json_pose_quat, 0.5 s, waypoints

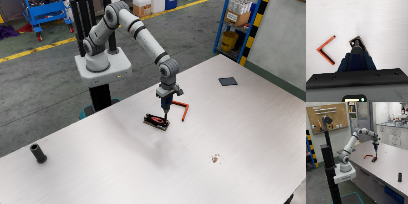R 653 218 190, 1 0 -100, 26 -97 0, 34. Base. Camera 1333 -184 979, -64 31 -70, 41 91 2
{"arm": {"position": [0.653, 0.218, 0.190], "rotation": [0.001, -0.991, -0.130, -0.005], "gripper": 0.034}, "base": [0.000, 0.000, 0.000]}

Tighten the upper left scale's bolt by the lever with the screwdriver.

{"arm": {"position": [0.652, 0.218, 0.205], "rotation": [0.000, -0.992, -0.130, -0.001], "gripper": 0.000}}
